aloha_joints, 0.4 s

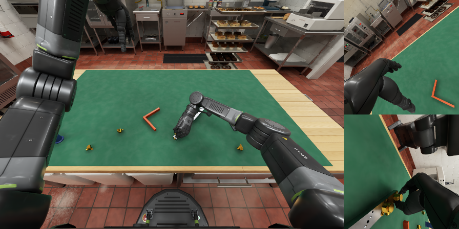R joints 66 22 -75 68 113 -89 -143, 441 -28 34, 5 53 -85, -99 11 2, 6, tips 15 32 124, 16 59 126, 6 46 63, -10 43 56, -22 42 51. L joints 95 18 -36 77 43 -114 31, 582 163 448, 0 0 -100, -100 0 0, 96, tips 15 12 123, 21 -106 124, 4 -106 125, -13 -107 122, -28 -104 102. Torso joints 268. Base. Head 0 46. Camera 104 0 594, 65 0 -76, 0 -100 0
[1.650, 0.318, -0.634, 1.346, 0.754, -1.984, 0.549, 1.00, 0.015, 0.012, 0.123, 0.021, -0.106, 0.124, 0.004, -0.106, 0.125, -0.013, -0.107, 0.122, -0.028, -0.104, 0.102, 1.156, 0.377, -1.314, 1.179, 1.974, -1.560, -2.497, 0.06, 0.015, 0.032, 0.124, 0.016, 0.059, 0.126, 0.006, 0.046, 0.063, -0.010, 0.043, 0.056, -0.022, 0.042, 0.051, 0.268, 0.000, 0.000, 0.000, 0.000, 0.797]

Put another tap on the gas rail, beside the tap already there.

[1.650, 0.318, -0.634, 1.346, 0.754, -1.985, 0.549, 1.00, 0.015, 0.012, 0.123, 0.021, -0.106, 0.124, 0.004, -0.106, 0.125, -0.013, -0.107, 0.122, -0.028, -0.104, 0.102, 1.142, 0.392, -1.297, 1.190, 1.984, -1.540, -2.497, 0.00, 0.017, 0.041, 0.122, 0.017, 0.051, 0.123, 0.006, 0.046, 0.062, -0.010, 0.042, 0.056, -0.021, 0.042, 0.051, 0.268, 0.000, 0.000, 0.000, 0.000, 0.797]
